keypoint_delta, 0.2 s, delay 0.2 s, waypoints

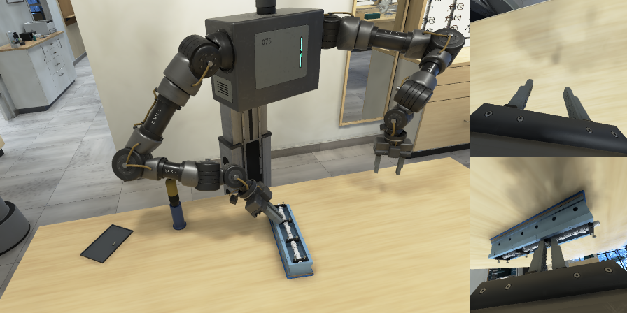R 94 674 742, 65 74 -14, 22 0 98, 11. L 505 628 913, 0 100 0, 97 0 -25, 60. Base. Camera 744, -3 51 86, 100 7 0

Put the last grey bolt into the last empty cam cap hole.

R500496500500501500500501500 L500500500 B500500500
